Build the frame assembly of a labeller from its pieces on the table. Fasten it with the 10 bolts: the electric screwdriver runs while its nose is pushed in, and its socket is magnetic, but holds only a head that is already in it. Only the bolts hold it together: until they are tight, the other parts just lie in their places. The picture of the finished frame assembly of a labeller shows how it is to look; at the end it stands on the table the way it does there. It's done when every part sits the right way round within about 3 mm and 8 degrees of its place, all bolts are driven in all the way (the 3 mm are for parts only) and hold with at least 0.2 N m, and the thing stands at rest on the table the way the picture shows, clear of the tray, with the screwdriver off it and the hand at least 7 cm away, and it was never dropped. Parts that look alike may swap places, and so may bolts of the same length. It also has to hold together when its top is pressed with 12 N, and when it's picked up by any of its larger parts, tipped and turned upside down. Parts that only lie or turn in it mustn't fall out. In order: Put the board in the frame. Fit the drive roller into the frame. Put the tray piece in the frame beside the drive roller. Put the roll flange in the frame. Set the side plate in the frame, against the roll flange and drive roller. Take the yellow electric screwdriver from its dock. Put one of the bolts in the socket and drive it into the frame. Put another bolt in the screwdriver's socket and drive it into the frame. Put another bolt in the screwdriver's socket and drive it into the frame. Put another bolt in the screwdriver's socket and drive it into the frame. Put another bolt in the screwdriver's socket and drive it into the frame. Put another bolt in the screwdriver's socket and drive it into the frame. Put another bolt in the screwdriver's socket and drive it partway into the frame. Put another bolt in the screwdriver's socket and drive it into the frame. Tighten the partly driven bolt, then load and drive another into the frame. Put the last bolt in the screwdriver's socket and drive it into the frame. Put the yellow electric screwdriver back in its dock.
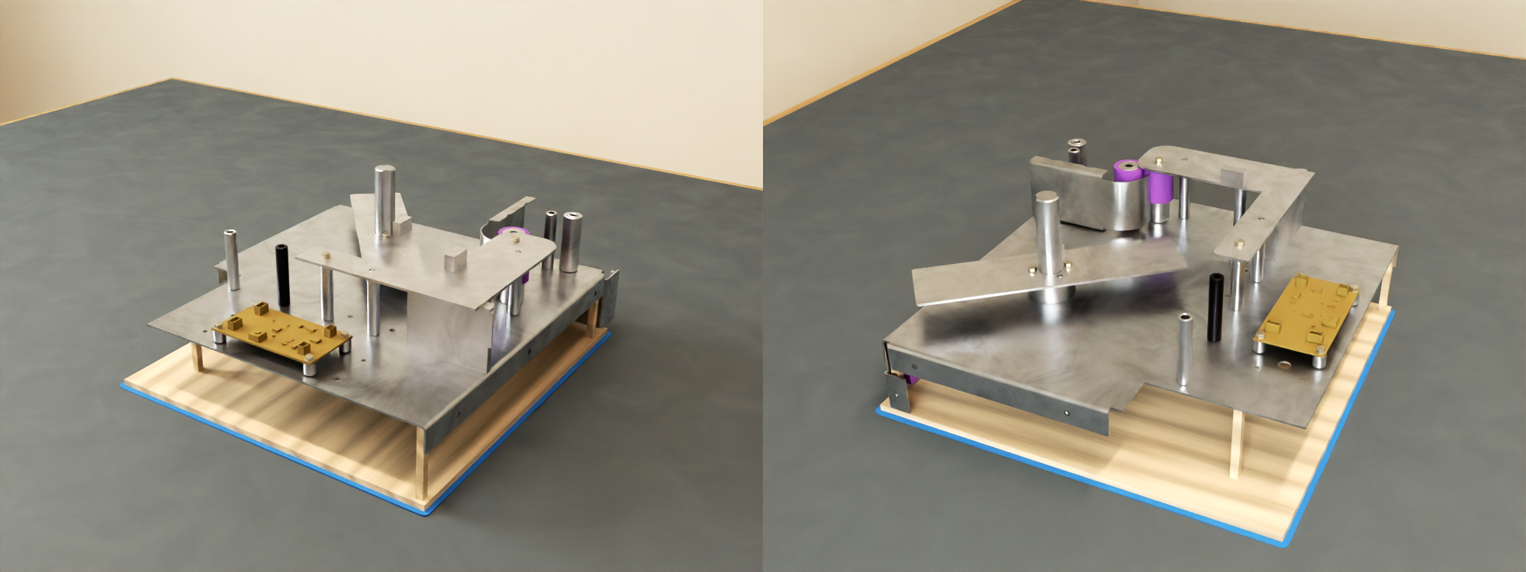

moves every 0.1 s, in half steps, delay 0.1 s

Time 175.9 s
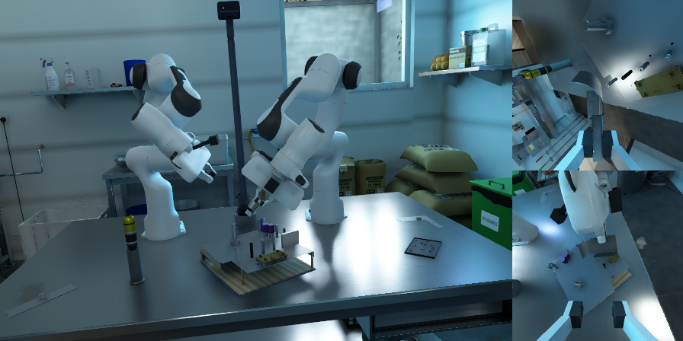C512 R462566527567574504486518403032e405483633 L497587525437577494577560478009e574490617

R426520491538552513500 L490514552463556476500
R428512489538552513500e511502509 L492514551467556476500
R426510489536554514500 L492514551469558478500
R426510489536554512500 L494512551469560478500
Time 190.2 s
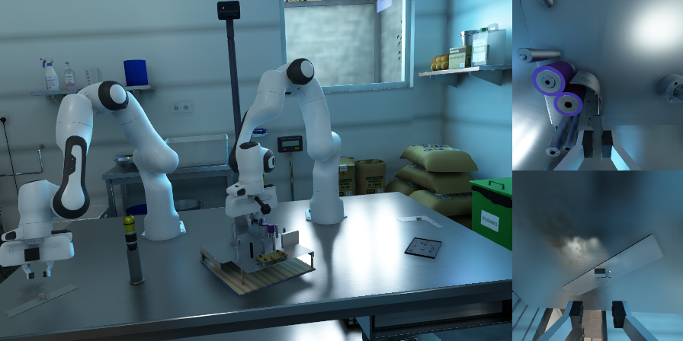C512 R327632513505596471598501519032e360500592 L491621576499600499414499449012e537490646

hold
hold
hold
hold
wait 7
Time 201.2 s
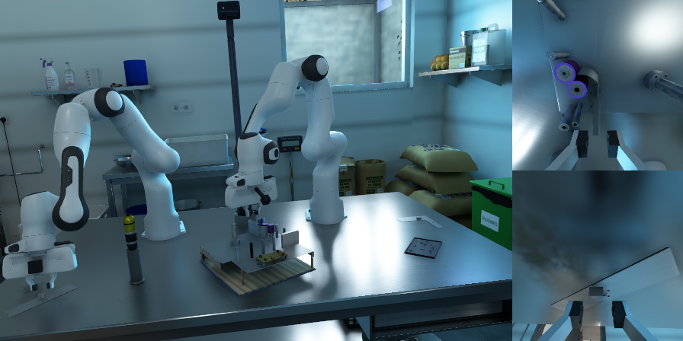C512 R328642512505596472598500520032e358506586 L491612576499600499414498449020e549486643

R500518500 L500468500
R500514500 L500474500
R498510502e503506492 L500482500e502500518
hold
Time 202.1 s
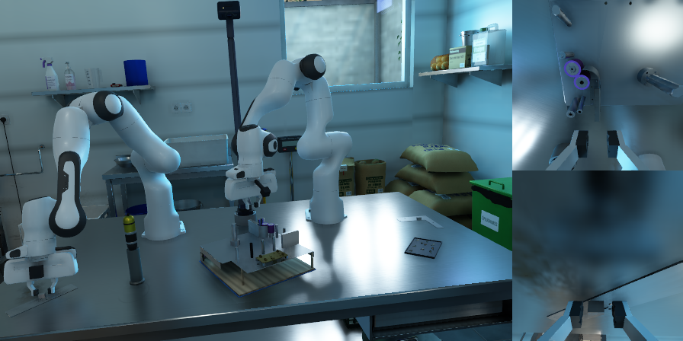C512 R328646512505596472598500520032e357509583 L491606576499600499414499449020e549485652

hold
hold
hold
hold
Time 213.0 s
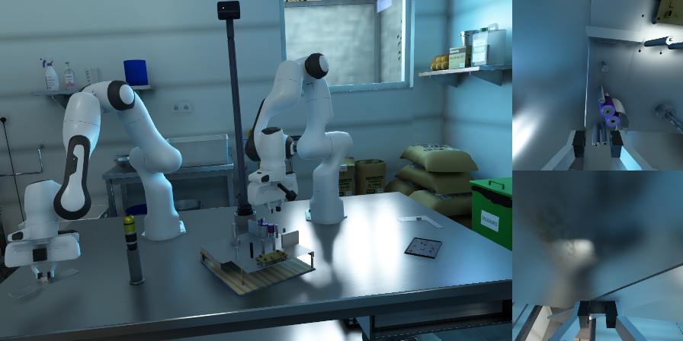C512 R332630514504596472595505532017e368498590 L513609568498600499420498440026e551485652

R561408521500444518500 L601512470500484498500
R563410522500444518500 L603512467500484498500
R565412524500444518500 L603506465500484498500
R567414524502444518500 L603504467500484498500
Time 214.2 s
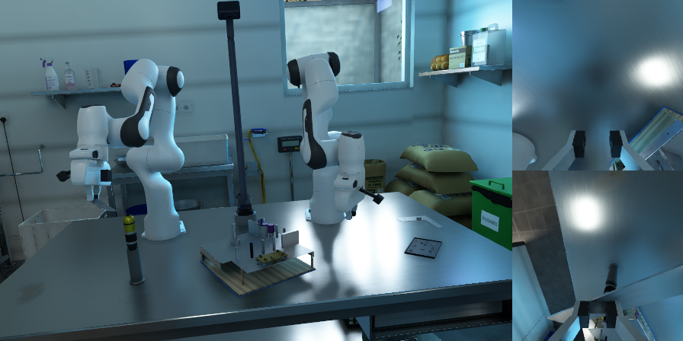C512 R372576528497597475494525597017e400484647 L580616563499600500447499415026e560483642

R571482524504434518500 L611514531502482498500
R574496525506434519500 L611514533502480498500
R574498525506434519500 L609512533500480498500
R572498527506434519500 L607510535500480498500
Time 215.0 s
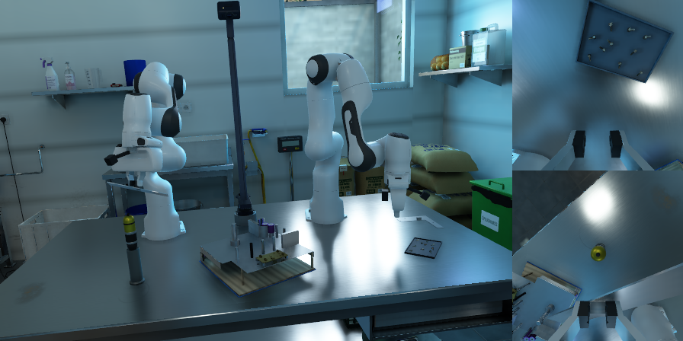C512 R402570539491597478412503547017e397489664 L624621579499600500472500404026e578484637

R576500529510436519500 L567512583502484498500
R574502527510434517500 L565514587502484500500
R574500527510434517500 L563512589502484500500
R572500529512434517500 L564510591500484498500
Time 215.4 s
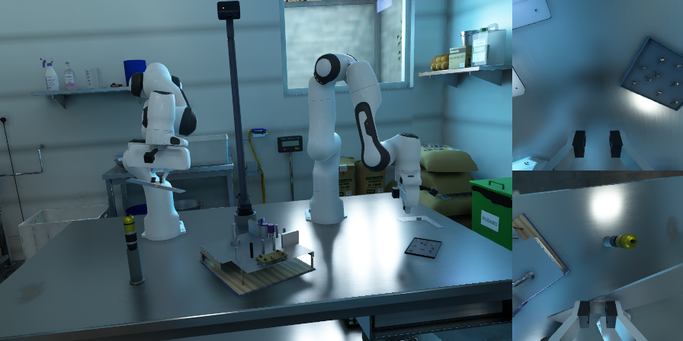C512 R418570545488597479401488500017e392490666 L639624596499600500484500401026e583484639

R570502532512436517500 L566510595500484498500
R570508532512436517500 L568512594502484498500
R572522529512434517500 L567514588502486500500
R574536527514434514500 L564516581502486500500
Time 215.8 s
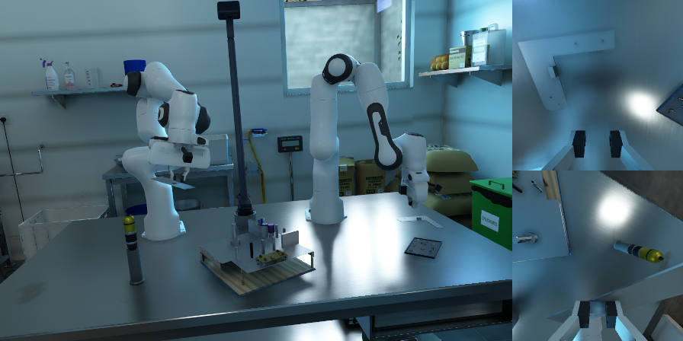C512 R433571551485597481415477452017e387488663 L653626616499600500495500400026e590485643

R576550525514436514500 L555518570500488498500e547514520
R575556523514436514500 L539520552500490498500
R574560527514434516500 L520518528
R572560529516434514500 L507514507
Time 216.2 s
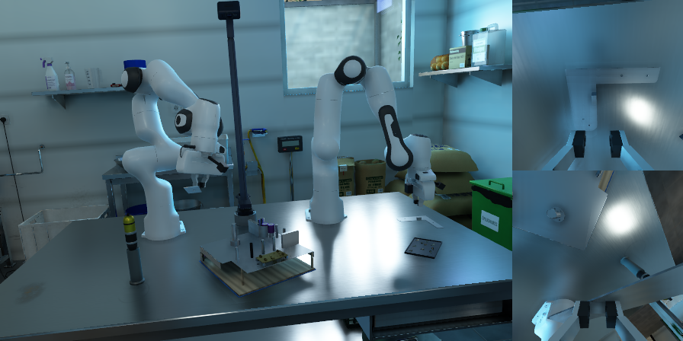C512 R450581557482597482451475416017e389485651 L664630630499600500503500400026e600488646

R570560528516436514500
R569560524516436514500
R571558522516436514500
R571554522518436512500 L500500500
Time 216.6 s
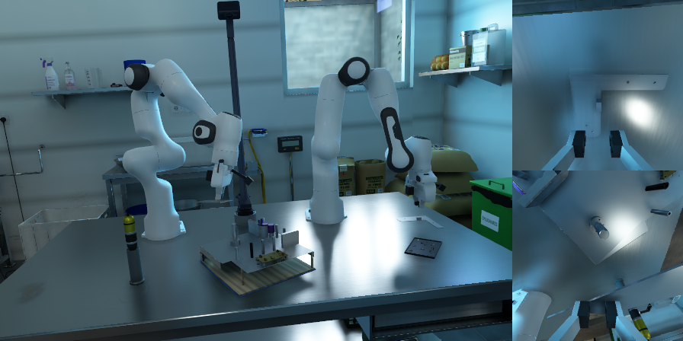C512 R465593563478596484500483401017e397483636 L665632632500600500504500400026e602489646

R567550522517440510500
R559546521513450508500
R542534515509466507500
R523520507504480503500
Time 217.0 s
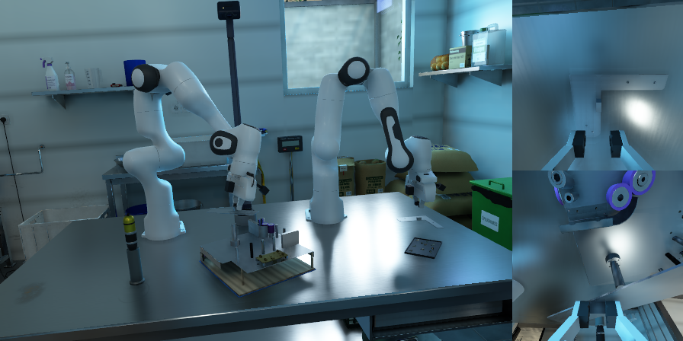C512 R479604567476596485543497410017e408485623 L665632632500600500504500400026e602489646

R510506501
hold
hold
hold
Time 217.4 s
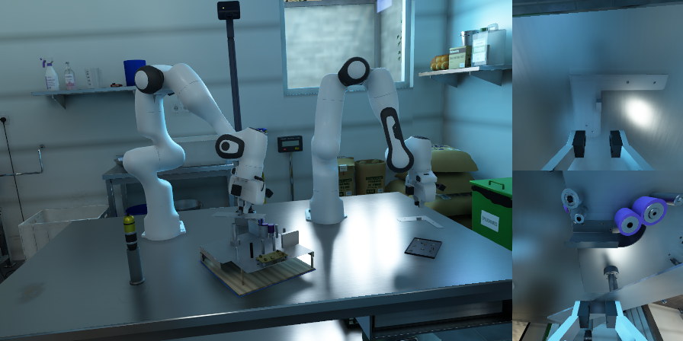C512 R482607568476596485551499414017e411486620 L665632632500600500504500400026e602489646

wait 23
R500502498
R499504494
R496506486
R491506475
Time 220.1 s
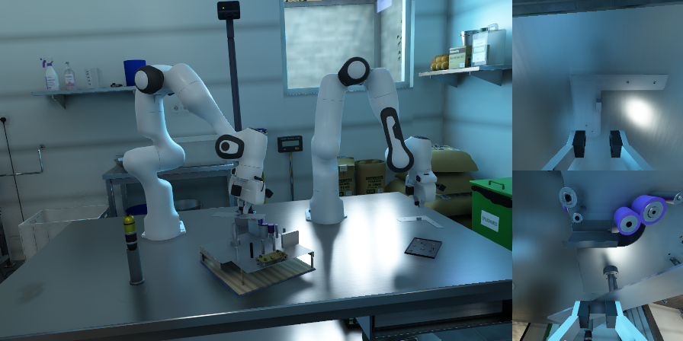C512 R482607568476596485551499414017e411486619 L665632632500600500504500400026e602489646

R486508465
R483508464
R486508471
R492506481498498500500
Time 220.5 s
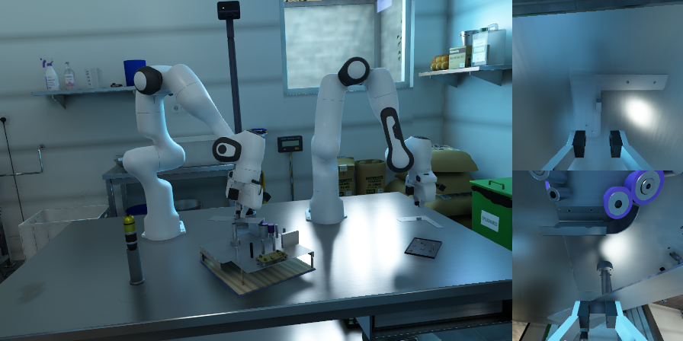C512 R480609561476596485551499414017e411486616 L665632632500600500504500400026e602489646

R495506491
R498506496
hold
hold
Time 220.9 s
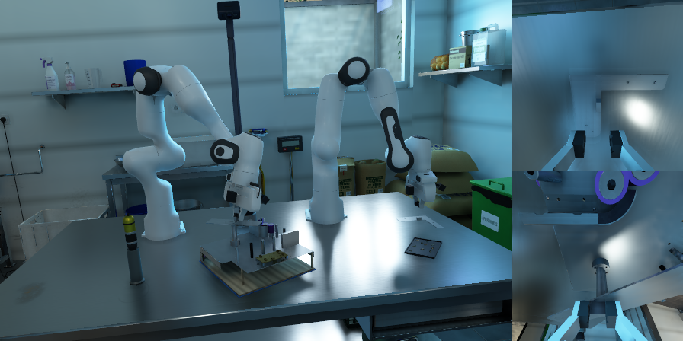C512 R478610559476596484552499414017e412487615 L665632632500600500504500400026e602489646

hold
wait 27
R500502500500500502500
R500504500
R500508500
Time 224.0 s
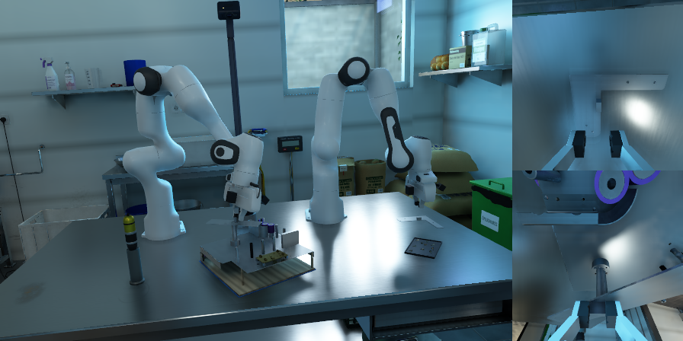C512 R478610559475596484551499414017e412487614 L665632632500600500504500400026e602489646

R500508500
R500510500
R502508502
hold
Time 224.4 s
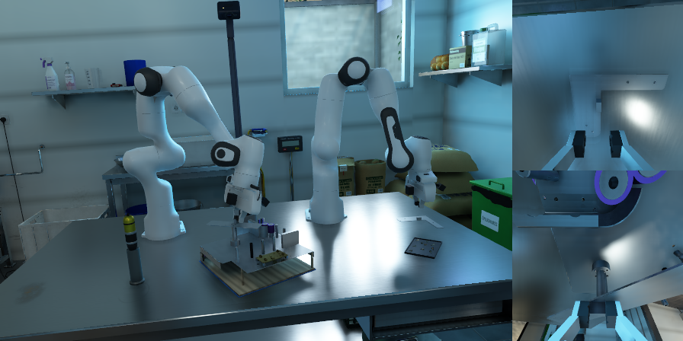C512 R478612559475596484551499414017e413487613 L665632632500600500504500400026e602489646

hold
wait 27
R502502502
R502506502
R500514502
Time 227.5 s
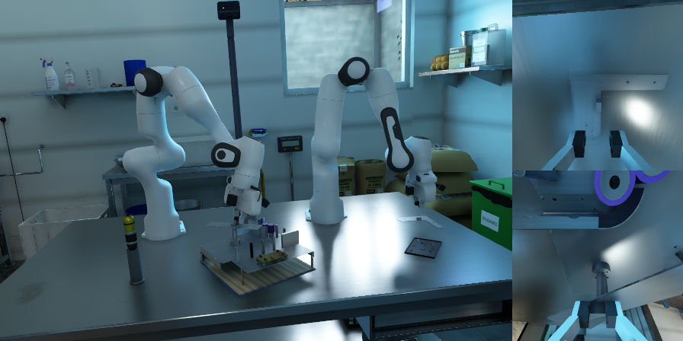C512 R478613559475595484551499414017e413488613 L665632632500600500504500400026e602489646

R500522502
R500528502
R500532502502500500500
R500532502
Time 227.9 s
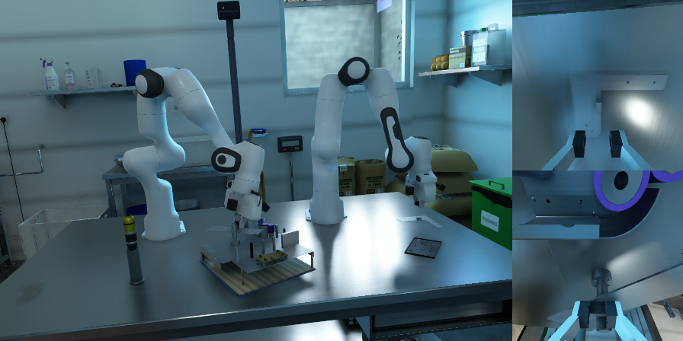C512 R478618559475595484551499414017e415489610 L665632632500600500504500400026e602489646

R500530500
R500524500
R500520500
R502514500
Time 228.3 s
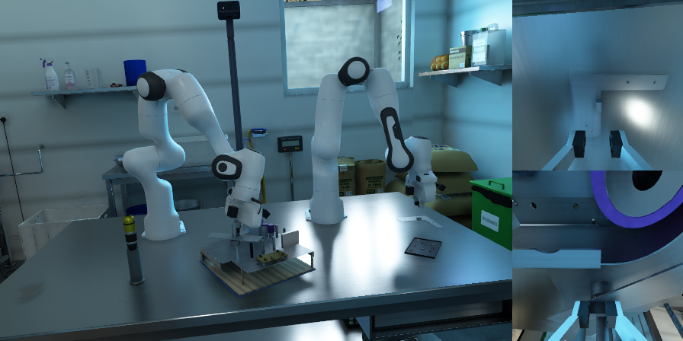C512 R478624559475596485551500414017e417491606 L665632632500600500504500400026e602489646

R500512500
hold
R500504500
hold
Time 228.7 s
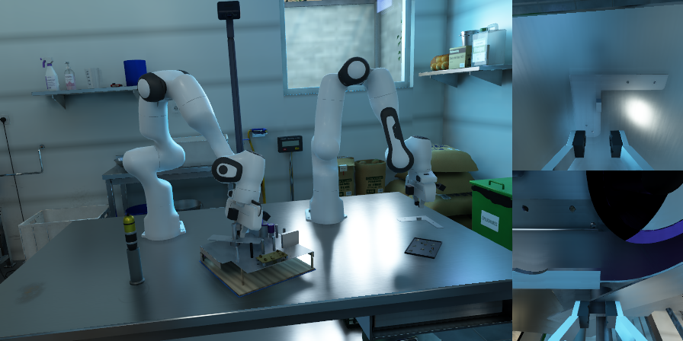C512 R478625559475596485551500414017e418492604 L665632632500600500504500400026e602489646

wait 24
R500504500502500498515
R500504500502500498508
hold
hold
hold
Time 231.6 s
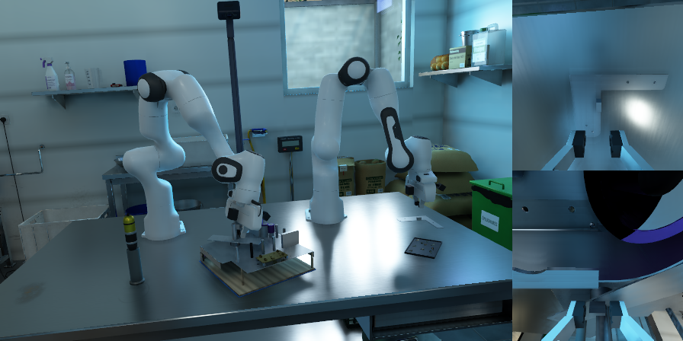C512 R478625559475596485551500414025e418492604 L665632632500600500504500400026e602489646

R498504500500500500500
hold
hold
hold
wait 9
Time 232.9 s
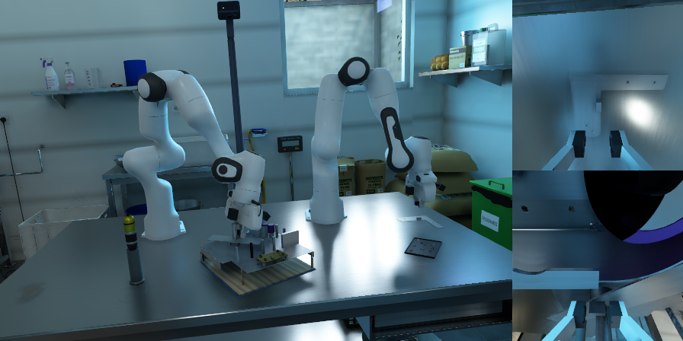C512 R478625559475596484551499414025e418492604 L665632632500600500504500400026e602489646

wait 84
R498500500 L500506500
R498496500 L500514500
R500478500 L500530500502500500500
R502454500 L500544500
R502434500 L498552500
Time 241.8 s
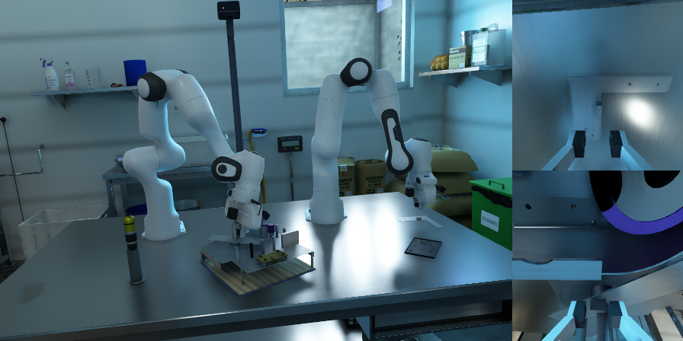C512 R478624559475596485551500414025e417491605 L665635632500600501504501400026e606491646

R498424500 L500548498
R498432500 L500536498
R498452500 L500520498
R498478500 L500510500
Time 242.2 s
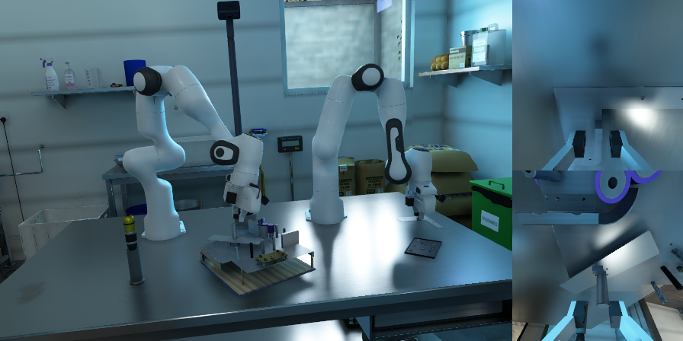C512 R478609559476596484551499414025e411486615 L665645631500600501504501400026e616496644

R500492500
L500502500
hold
L500500500500500500474
hold
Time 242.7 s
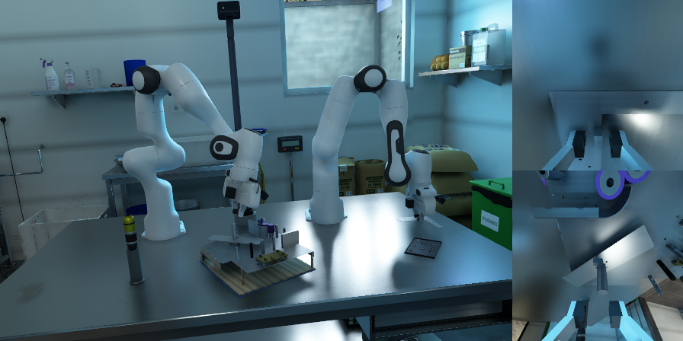C512 R478606559476596485551499414025e410486617 L665646631500600501504501400026e617497643

hold
hold
hold
hold
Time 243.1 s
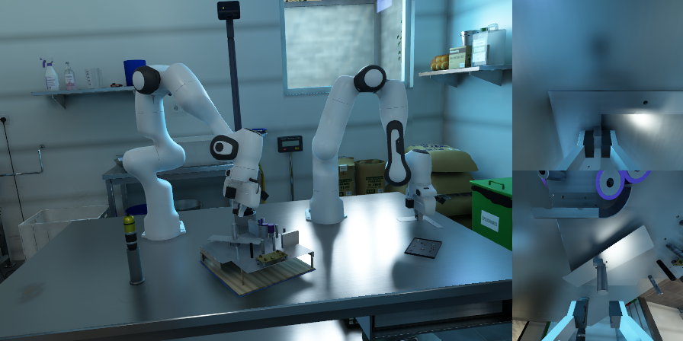C512 R478606559475596485551499414025e410486617 L665646631500600501504501400007e617497644

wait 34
R500500500500500500533
R494498497500504498500 L500496500
R483494492498510496500 L502490500
R462486485495526493500 L502474500
R439478477495542489500 L500458496
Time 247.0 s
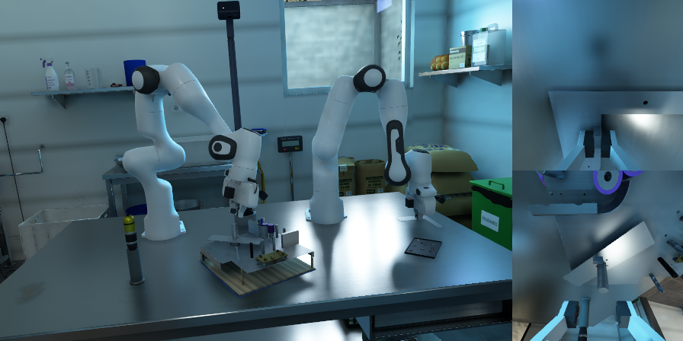C512 R476606558476596485548498413048e409485618 L665645631500600501504501400007e617497644

R420474470492556485500 L490448481500502500500
R409472467492562485500 L476448465500506500500
R405470465492564485500 L457448445500512500500
R403472468494564485500 L443448430500516500500
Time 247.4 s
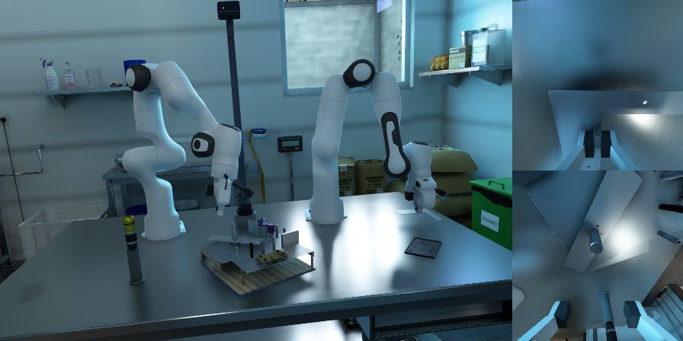C512 R461601552481597488512490401058e401483627 L662636627500600501502501400007e606491645

R403470468494566487500 L438448421502516502500
R401466464495566489500 L440448419500516502500
R403466464497564488500 L442448418500516502500
R403470468497564488500 L442448420500516502500
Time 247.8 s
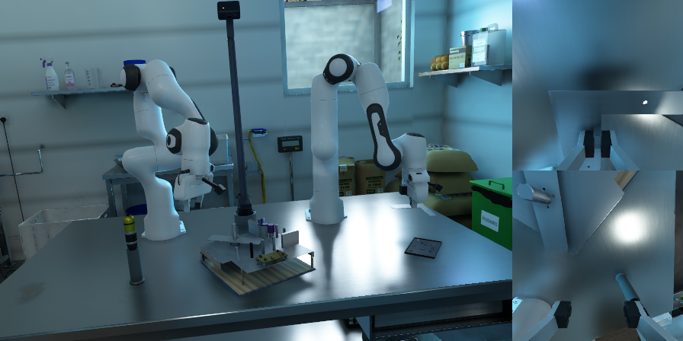C512 R440594545487599491463487408058e394483636 L650625612501600501491501400007e587485642

R404470469499566488500 L442450420500516502500
R403468466499566490500 L443452416498518502500
R403470464501566490500 L438458419498518502500
R405472463501566492500 L430462424500518500500
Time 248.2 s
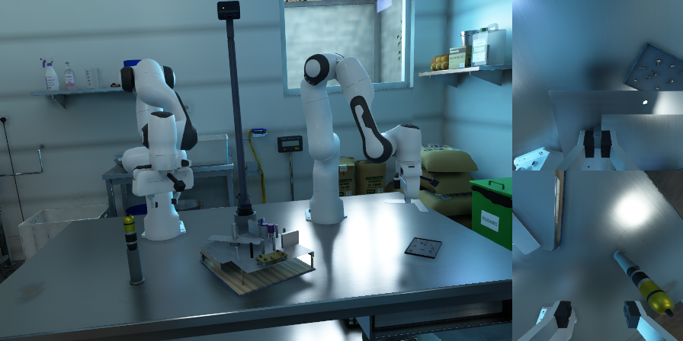C512 R419588538494600495423492436058e391483642 L638614595500600501479501402007e571483643

R409472465501562492500 L419474431500518500500
R415472468503556494500 L412488440498520502500
R435478478503544496500 L407498445498520502500
R460488487502528498500 L405502445500520502500e478502505
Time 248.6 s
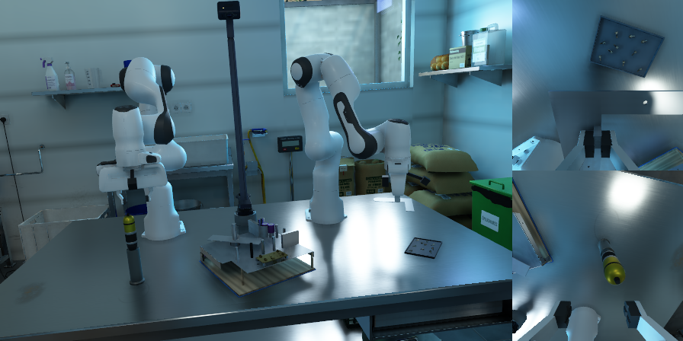C512 R400581531500600498403499478058e391483641 L621609581501600501466501406007e561483647

R483496494500512500500 L405500447500520502500
R494500499 L405498449498522502500
L403496451498520502500
L401498450498520502500
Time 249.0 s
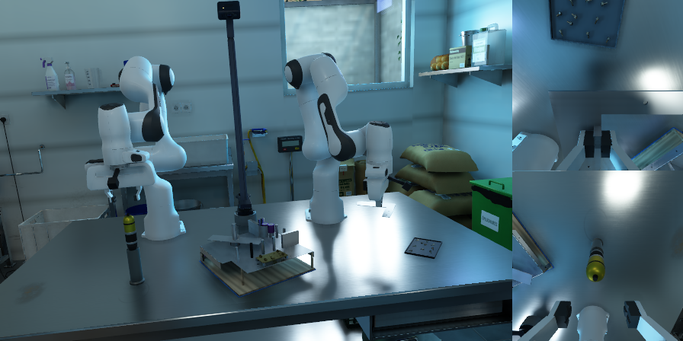C512 R394580529501600499400501491058e391483640 L601609570501600501453501412007e557484648

L401502450500520502500
L403504449500520502500e505500477
L401502452498520502500
L398498456498520502500
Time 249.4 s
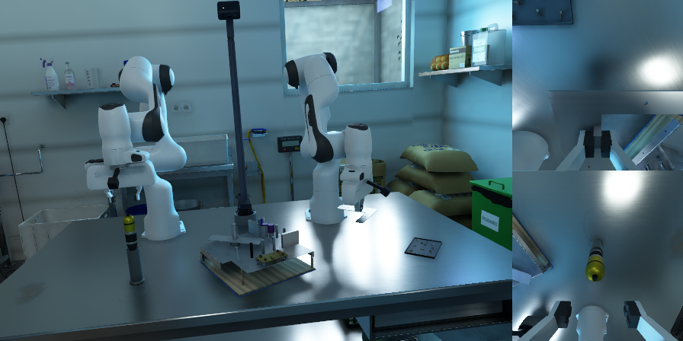C512 R394580529500600499400500490058e391483640 L581609560501600501441502419007e557484646

L392498471498520502500
L389498485498520502500
L388496494498520502500
L388494494500518502500e488502497
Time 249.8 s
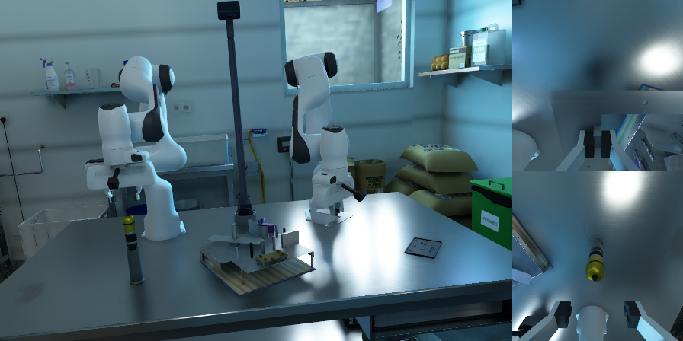C512 R394580529500600499400500490058e391483640 L559609554501600500430501429007e557484644

L386492494500518502500
L387492496500518502500
L387494496500518502500
L391496495500518502500
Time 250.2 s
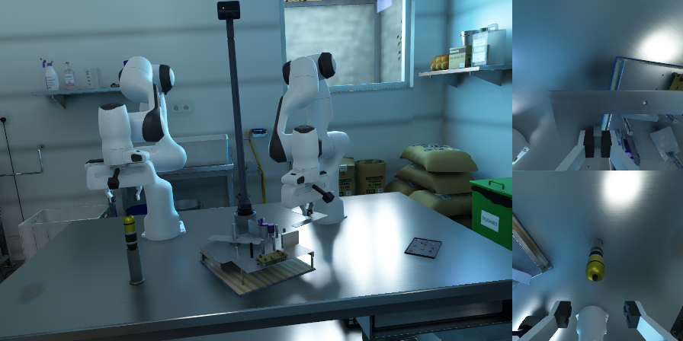C512 R394580529500600499400500490058e391483640 L535607553501600501421501439007e555484643

L407502495498516502500
L425510495498512502500
L451516496500508502500
L475514497
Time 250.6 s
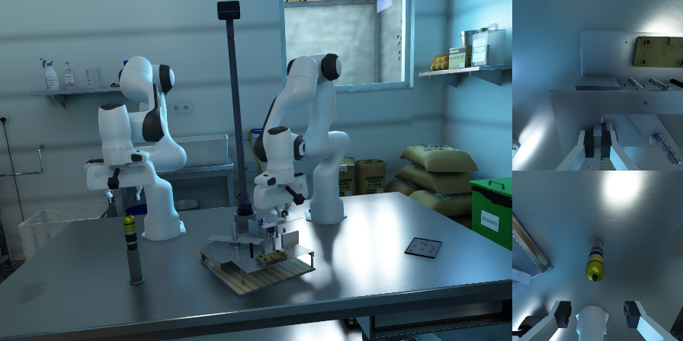C512 R394580529500600499400500490058e391483640 L515608553501600500415501448007e560485634

L494510497
L500504498
hold
hold
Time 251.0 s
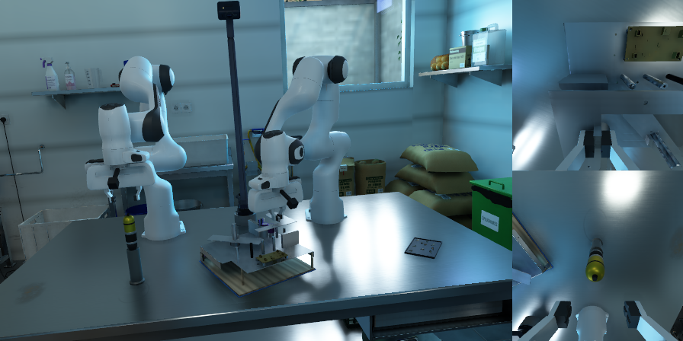C512 R394580529500600499400500490058e391483640 L512610552500600500414500449007e564486628

hold
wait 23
L500502498
L500506498
L502514498500500502500
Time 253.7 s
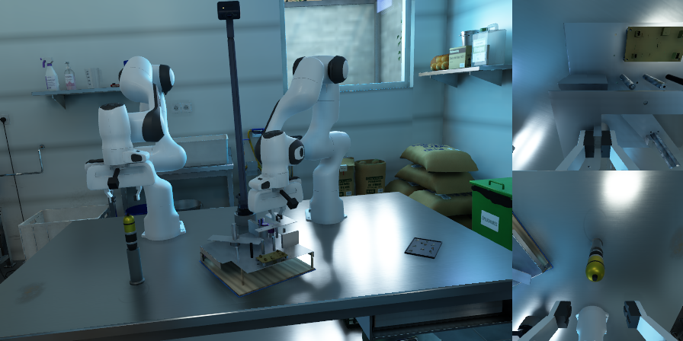C512 R394580529500600499400500490058e391483640 L512610552500600500414500449007e564486628

L502524498
L502528498
L500526498
L502518498
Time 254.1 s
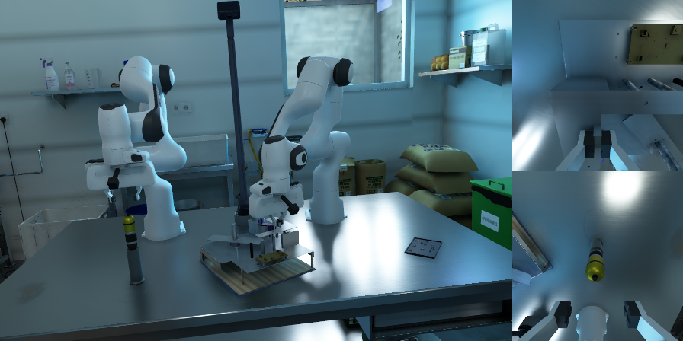C512 R394580529500600499400500490058e391483640 L512615551499600500414500449007e567488622

L502510500
hold
hold
L500500500
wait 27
L500504500
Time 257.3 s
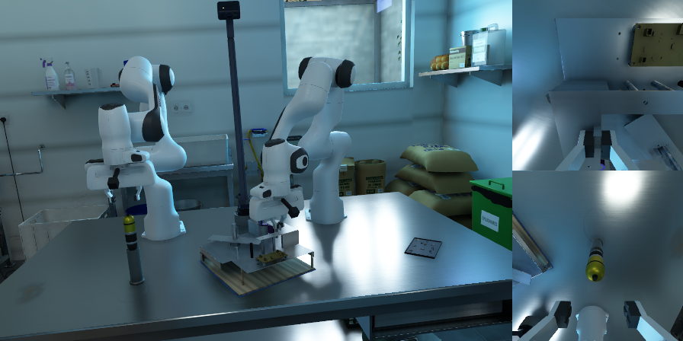C512 R394580529500600499400500490058e391483640 L513617551499600500414500449007e569489619

L500506502500498500500
L498506502
L498502500
hold
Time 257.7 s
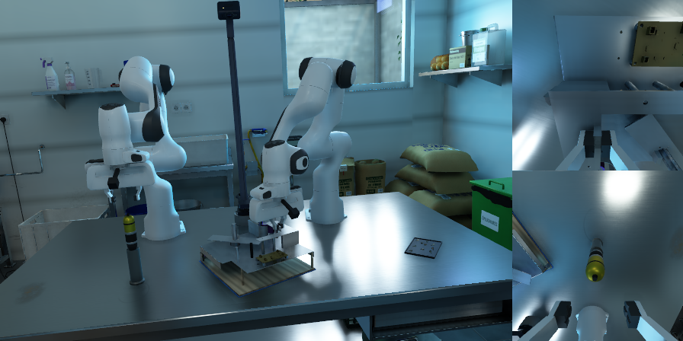C512 R394580529500600499400500490058e391483640 L512618552499600500414500448007e569489618

hold
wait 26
L500500500500500500514
hold
hold
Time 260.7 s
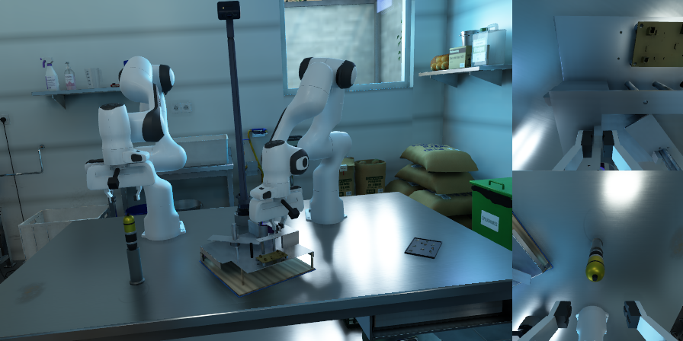C512 R394580529500600499400500490058e391483640 L512618551499600500414500448018e569490617

hold
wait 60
L500496500
L500488500
L502468500
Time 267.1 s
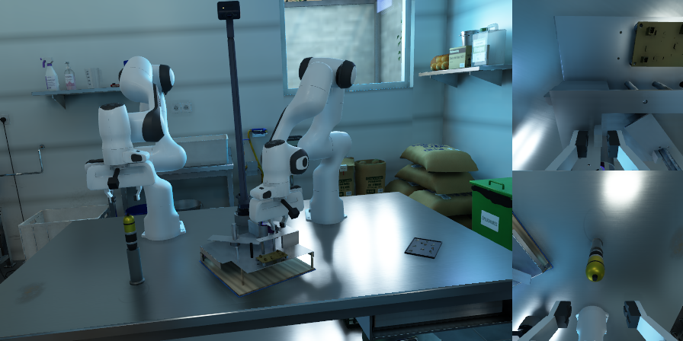C512 R394580529500600499400500490058e391483640 L512617551499600500414500449021e569489618

L508452501500500500493
L531454504500498500500
L559468507502494500500
L588488509502490498500
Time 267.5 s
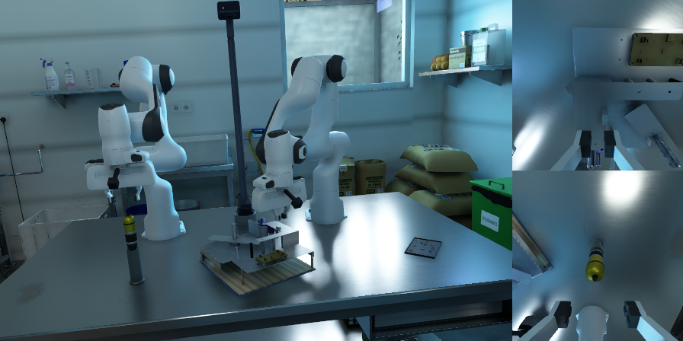C512 R394580529501600499400500490058e391483640 L517609552499600500415499448014e563485630

L606502507500488498500
L616508510500488500500e479500539
L618506510500488500500
L614506508500488498500
